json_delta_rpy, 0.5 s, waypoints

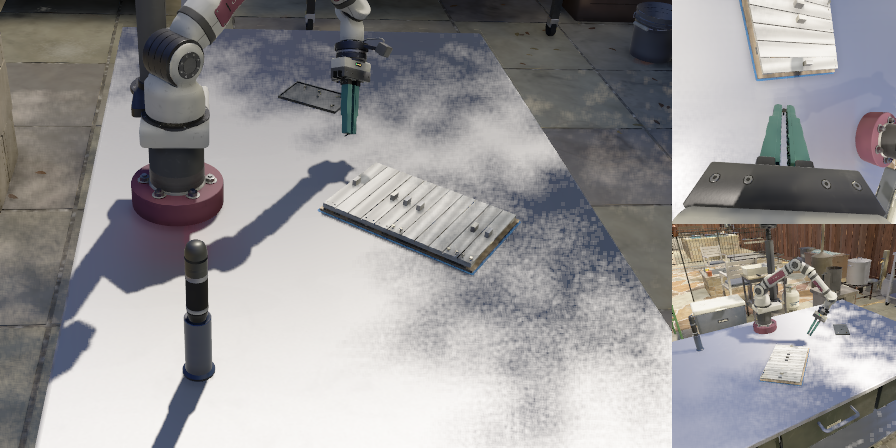R 341 159 73, -5 -58 -81, -77 -50 40, 6. Camera 69 -1439 925, 13 82 -56, 99 -12 7

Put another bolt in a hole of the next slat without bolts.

{"arm": {"position": {"x": 25.5, "y": -175.7, "z": 10.9}, "rotation": {"roll": -17.8, "pitch": -22.7, "yaw": -12.5}, "grip": 0.00}}
